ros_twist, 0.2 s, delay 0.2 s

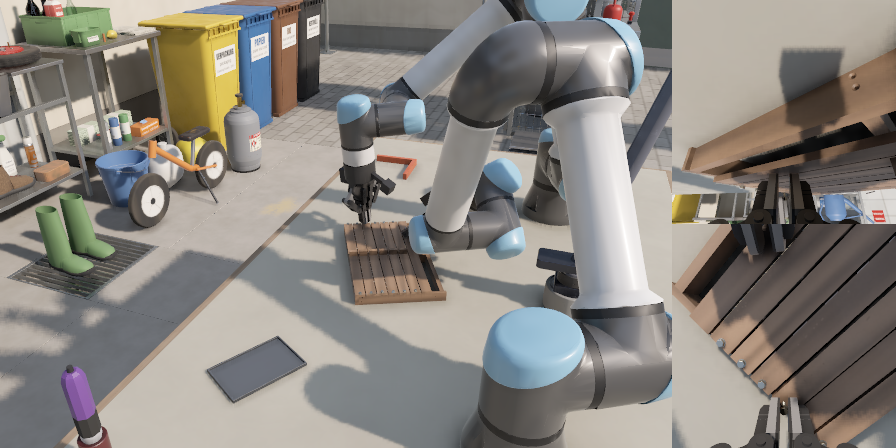R 489 -141 816, -6 -12 -99, 33 93 -13, 6. L 360 -110 811, 71 -20 -68, 26 97 -1, 8. Camera 72 1046 1454, 34 -82 -47, -93 -38 -2

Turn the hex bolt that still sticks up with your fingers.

right_twist: {linear: {x: 0.000, y: 0.000, z: 0.000}, angular: {x: 0.00, y: 0.00, z: 0.00}}
right_gripper: {position: 0.000}
left_twist: {linear: {x: 0.000, y: 0.000, z: 0.000}, angular: {x: 0.00, y: 0.00, z: 0.00}}
left_gripper: {position: 0.008}
